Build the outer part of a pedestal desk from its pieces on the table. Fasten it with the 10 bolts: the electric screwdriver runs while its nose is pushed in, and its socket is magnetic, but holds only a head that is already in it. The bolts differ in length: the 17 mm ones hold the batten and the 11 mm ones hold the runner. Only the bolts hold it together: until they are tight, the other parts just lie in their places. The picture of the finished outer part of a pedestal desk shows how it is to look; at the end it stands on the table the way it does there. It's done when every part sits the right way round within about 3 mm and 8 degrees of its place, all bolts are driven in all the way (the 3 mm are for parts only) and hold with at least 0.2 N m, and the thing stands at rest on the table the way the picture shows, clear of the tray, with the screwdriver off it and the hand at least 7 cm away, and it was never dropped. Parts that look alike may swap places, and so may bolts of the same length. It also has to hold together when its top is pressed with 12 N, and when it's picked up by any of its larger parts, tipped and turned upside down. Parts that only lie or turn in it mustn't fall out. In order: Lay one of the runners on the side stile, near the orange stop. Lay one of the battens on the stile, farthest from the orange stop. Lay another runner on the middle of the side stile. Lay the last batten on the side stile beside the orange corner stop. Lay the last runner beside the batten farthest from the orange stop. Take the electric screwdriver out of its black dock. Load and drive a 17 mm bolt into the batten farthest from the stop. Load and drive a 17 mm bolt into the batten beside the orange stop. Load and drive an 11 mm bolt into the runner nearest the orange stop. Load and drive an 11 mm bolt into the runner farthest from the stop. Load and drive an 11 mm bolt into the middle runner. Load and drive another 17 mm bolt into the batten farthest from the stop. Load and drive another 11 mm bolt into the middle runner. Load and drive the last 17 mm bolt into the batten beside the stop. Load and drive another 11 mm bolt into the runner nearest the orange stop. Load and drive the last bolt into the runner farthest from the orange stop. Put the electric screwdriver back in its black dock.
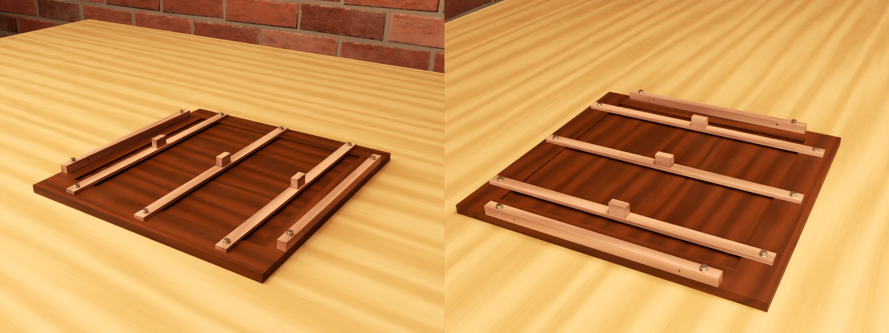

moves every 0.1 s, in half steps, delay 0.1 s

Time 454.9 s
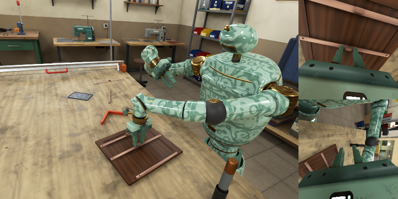C527 R537580457557554438534416457026e519590548 L500639413502600499577499564029e566574386

R444542572547532487500 L544436460
R444542572545534489500 L556442448e539452418
R445544571544536490500 L563450438501502497500
R446544567543538493500 L567452439501504497500
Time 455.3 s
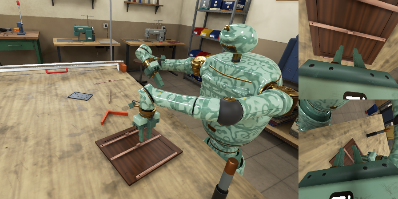C527 R525589472549569447511434426026e524581561 L509625405502600499578499563029e572564371

R444544563543538493500 L566452441
R443544565541540494500 L565452442
R443544570540542496500 L565450442502502499500
R443542570538544497500 L566452440
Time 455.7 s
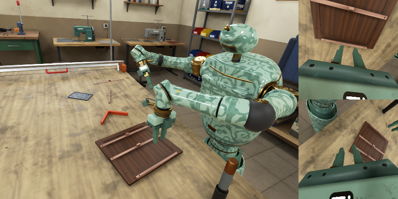C527 R513599486540581457483460410026e528576567 L523615392502600499579499562029e585557355

R442538568537544500500 L567458439
R441538571535546500500 L563462443501502497500
R441540571534548503500 L553466451
R439542572532548504500 L545470462
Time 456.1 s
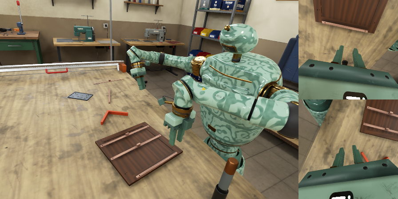C527 R500608502529590469452486414026e531574570 L537606379501600500580499560029e600552343

R438544570531548506500 L536472467
R439546572529550507500 L526480478
R442546573528550510500 L517488488499502498500
R444546572526550511500 L509494496
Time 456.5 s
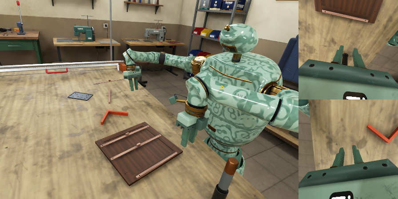C527 R487617517517597482423501436026e533574572 L544600373501600501580499560029e609550339

R448542566523548512500
R454540556519542514500
R461538547516536513500
R470534532511528511500 L502498499
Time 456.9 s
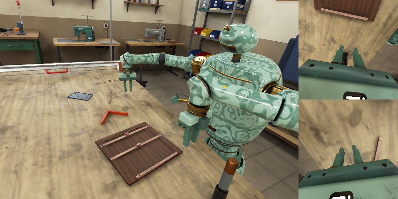C527 R476627531506600494406504467026e533575572 L545599372502600500580498559029e610549339

R479534518508518508500
R488528507504508505500
R494520502
R500510500
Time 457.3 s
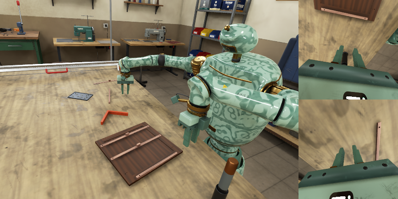C527 R471634536500600500402500482026e533577572 L545599372502600500580498559029e610549339

hold
R502500499
hold
hold
R500498500
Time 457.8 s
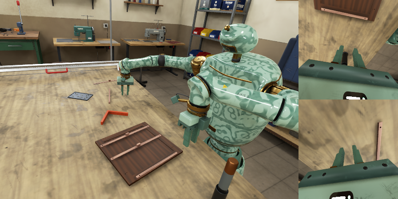C527 R470636536500600500402500482026e533577572 L545599372502600500580498559029e610549339

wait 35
R494500501
R485500500
R468504501
R453506502
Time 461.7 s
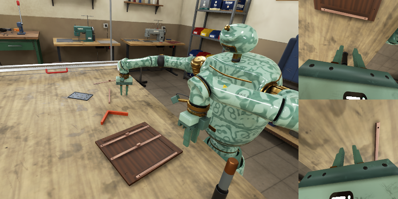C527 R468636536500600500402500482026e532578570 L545599372502600500580498559029e610549339

R443508505
R438508507
R440510506
R441510505
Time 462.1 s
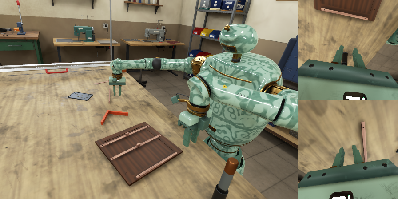C527 R455638537501600500402501482026e524581561 L545599372502600500580498559029e610549339

R444512502
R449514502
R466520501
R485526500
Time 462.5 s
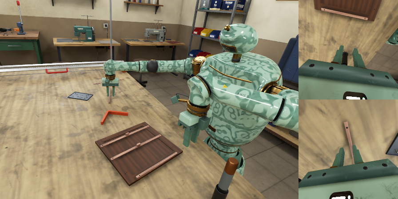C527 R444642538501600499402501482026e516582545 L545599372502600500580498559029e610549339

R494524501
R496516502
R498508501
hold
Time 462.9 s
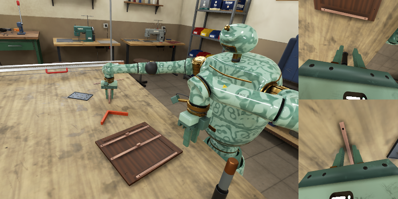C527 R442646538500600500402500482026e514583539 L545599372502600500580498559029e610549339

hold
hold
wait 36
R501498502500500500474
hold
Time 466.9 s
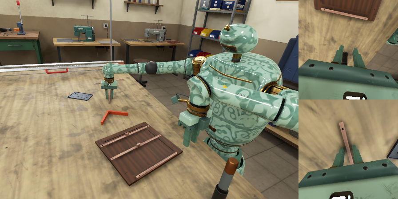C527 R442646538500600500402500482025e514584538 L545599372502600500580498559029e610549339

R502498499
hold
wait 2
R500496500
R500486500
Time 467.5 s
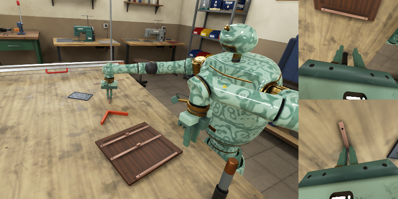C527 R442646538500600500402500482008e514584539 L545599372502600500580498559029e610549339

R501472497500496500500
R504456494500488500500
R507450486500474500500
R511454476499454498500
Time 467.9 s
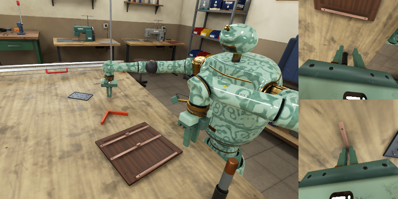C527 R442641537500600500402500478008e514582541 L545599372502600500580498559029e610549339

R512464467499440498500
R510474461500434500500
R511482460500434500500
R512490458499434498500
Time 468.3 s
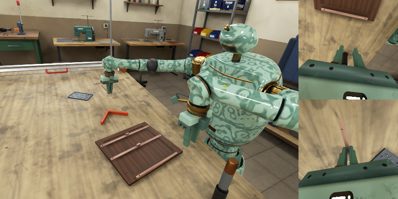C527 R444633530500600500420500440008e515581544 L545599372502600500580498559029e610549339

R512494458499434498500
R512496456500434500500
R513498453500434500500
R514498451500434500500
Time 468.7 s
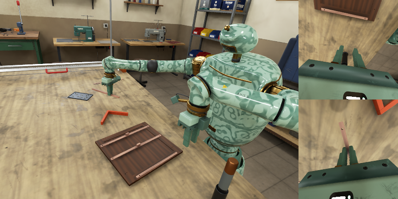C527 R447631521500600500460500408008e515582543 L545599372502600500580498559029e610549339

R514498451500434500500
R514500451499434498500
R512500451499434498500
R513500453500434500500
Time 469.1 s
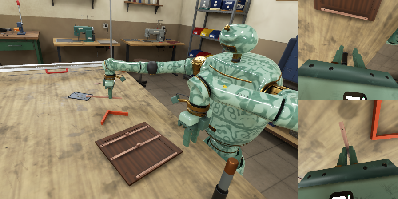C527 R449631511500600500510500400008e515584540 L545599372502600500580498559029e610549339

R514498455500434500500
R515498454500434500500
R515496454498436501500
R515498454500434500500
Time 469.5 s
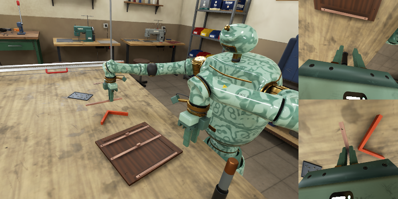C527 R452631500500600500557500418008e514586536 L545599372502600500580498559029e610549339

R514498455500434500500
R515498453500434500500
R515496453500434500500
R516498452500434500500
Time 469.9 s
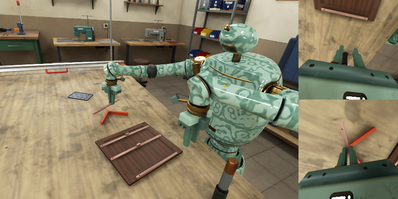C527 R454631490500600500590500456008e513588531 L545599372502600500580498559029e610549339

R516500452500434500500
R513500453500434500500
R512496451500434500500
R511496454500434500500
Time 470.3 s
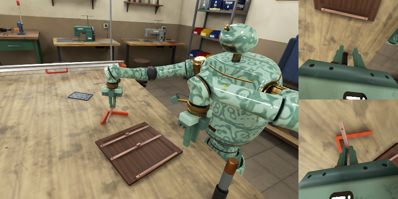C527 R457631479500600500600500506008e512590525 L545599372502600500580498559029e610549339

R511496454498434501500
R512498456498434501500
R512498456500434500500
R513498453500434500500
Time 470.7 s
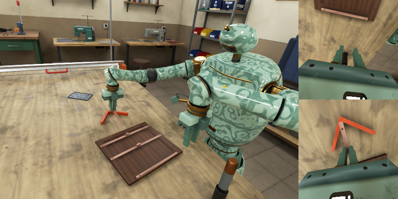C527 R460631469500600499585500553008e512591517 L545599372502600500580498559029e610549339

R514498451501434502500
R515500454499434503500
R516498456498434501500
R515498454500434500500
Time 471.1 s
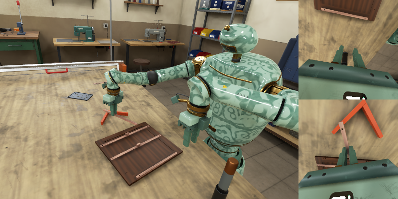C527 R463631458500600500548500588008e513591509 L545599372502600500580498559029e610549339

R515498453500432500500
R513502453500432500500
R514504455500434500500
R514504455498434501500
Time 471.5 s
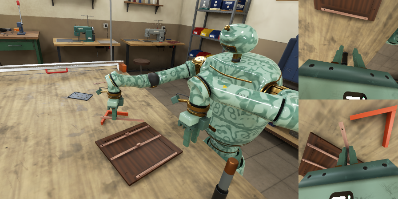C527 R466631447501600500498500600008e514591500 L545599372502600500580498559029e610549339

R512504456498434501500
R511510459501438502500
R509518466501446502500
R506526478498466501500
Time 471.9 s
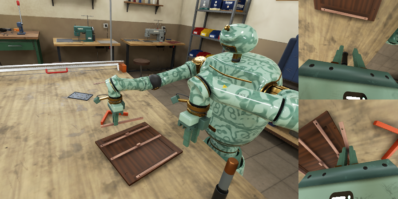C527 R469633438501600500451500587008e517590491 L545599372502600500580498559029e610549339

R503530488498484501500
R502526495
R500516500
hold
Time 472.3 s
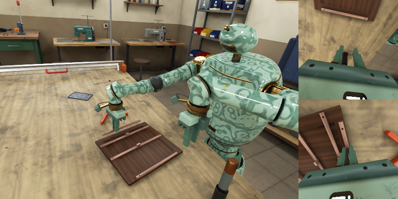C527 R470639434500600500437500578008e518592488 L545599372502600500580498559029e610549339

hold
hold
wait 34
R502504499
R502512499
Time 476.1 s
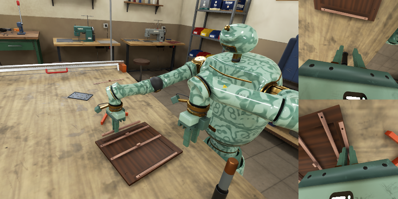C527 R470640434500600500437500578008e518593488 L545599372502600500580498559029e610549339

R502516499500498500500
R501516502
R503514501
R503510501
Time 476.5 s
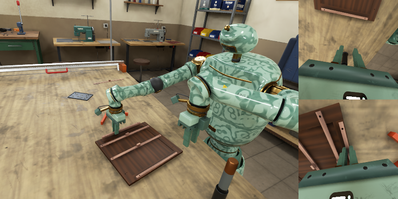C527 R470643434500600500436500577008e519594488 L545599372502600500580498559029e610549339

R503506501
R503506501
hold
hold
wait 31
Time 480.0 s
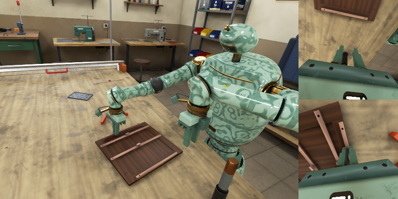C527 R470644434500600500437500577008e519594488 L546599372502600500580498559029e610549339

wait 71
R503506501500500500514
R503506501500500500513
hold
hold
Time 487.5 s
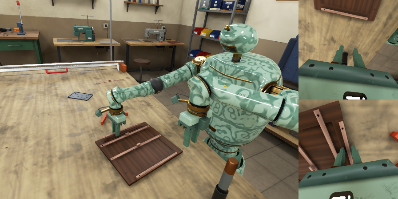C527 R470644434500600500436500577021e519595488 L546599372502600500580498559029e610549339

R501500502
R500490500
R503476501
R511456506
R524446516
R541448530
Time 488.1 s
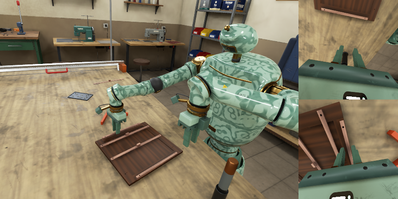C527 R471640435500600500437500577021e518594490 L545599372502600500580498559029e610549339

R554456545
R561464552e479494589
R568472558
R567476561
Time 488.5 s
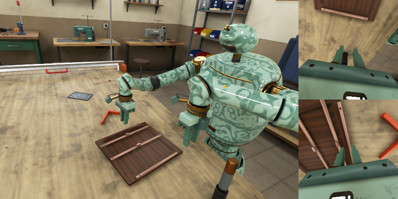C527 R481630443498600499437500577021e515596505 L545599372502600500580498559029e610549339

R563476556
R555478548
R550482540
R541486530
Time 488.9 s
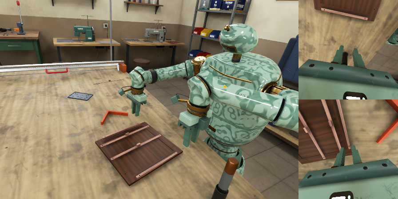C527 R495625455499600499437500577021e513592523 L545599372502600500580498559029e610549339

R532490523
R520492516
R510494509
R506498504
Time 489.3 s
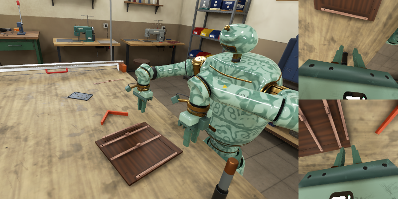C527 R501622460499600499437500577021e513589529 L545599372502600500580498559029e610549339

hold
hold
hold
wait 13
B501497497
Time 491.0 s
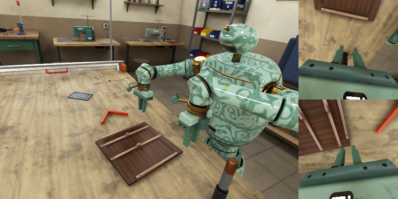C527 R502622461500600500436500577021e513589530 L545599372502600500580498559029e610549339

B502489487
B504477473
B507465458
B509455446
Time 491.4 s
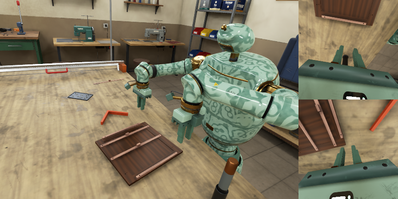C527 R499622470500600500440500580021e512589539 L539599379502600501583498556029e601549344

B509447437
B509441431
B510440430
B510441430
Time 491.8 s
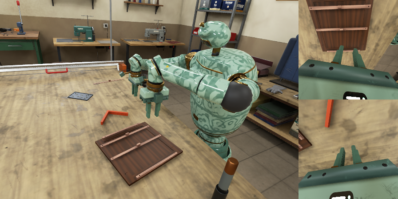C527 R487622515500600500456500590021e514589580 L510599419502600500592498540029e565549372

B509445435
B508452444
R504496498500500500500 B507462456
B505474469
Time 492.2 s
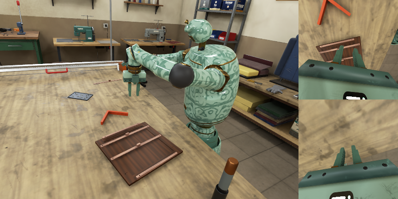C527 R485622565500600499474501596021e523589622 L488599466502600499598498521029e533549409

B503487484
B502496494
B503497495
B506494491
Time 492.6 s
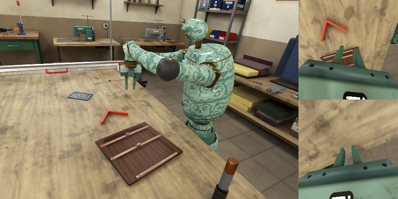C527 R486622579500600499480501598021e528589635 L483599480502600499599498515029e524549421

B508490486
B510487481
B513485477
B515483473
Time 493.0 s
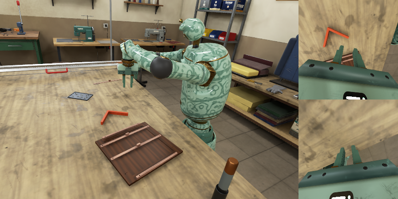C527 R485622589500600500484500599021e529589643 L478599490502600499599498511029e517549429

B517481469
B518478466
B519476464
B520475462
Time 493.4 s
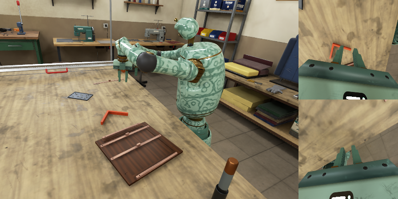C527 R484622609500600500493500600021e533589659 L468599511502600499600498502029e501549447

B521475461
B521475461
B521474461
B521474462
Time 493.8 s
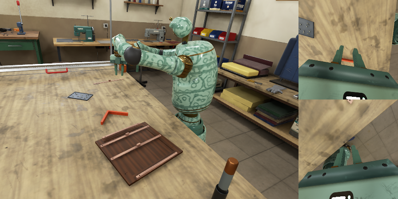C527 R486622635500600500505500600021e541589679 L459599540502600499599498490029e484549472

B520476463
B519478465
R501498497 B517479468
B516481471
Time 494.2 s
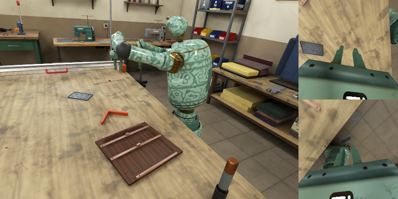C527 R491622660500600499516501599021e550589697 L453599569502600498598498479029e470549498

B514483475
B511486479
B509490484
B507493488
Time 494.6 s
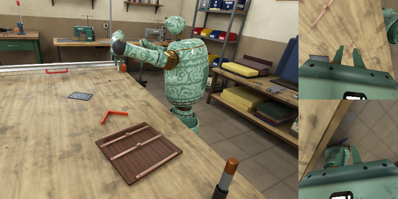C527 R496622677500600499524501597021e558589709 L451599589502600498596498471029e463549517

B504495493
hold
hold
hold
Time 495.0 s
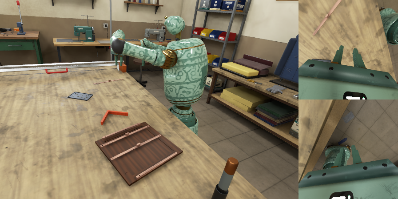C527 R497622682500600499526501597021e560589713 L451599595502600498595498469029e461549523

hold
hold
hold
hold
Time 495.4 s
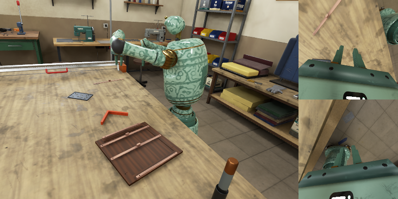C527 R497622682500600500526500597021e560589713 L451599595502600498595498469029e461549523

hold
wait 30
L498502501500498500500
L493508505500492500500
L487516514500484500504
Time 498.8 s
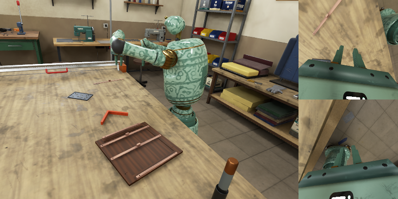C527 R497622682500600500526500597021e560589713 L450600595502600498596498471029e461549523

L480528526500474500500
L473540538500464500500
L460548550501454502500
L453554557501448502500
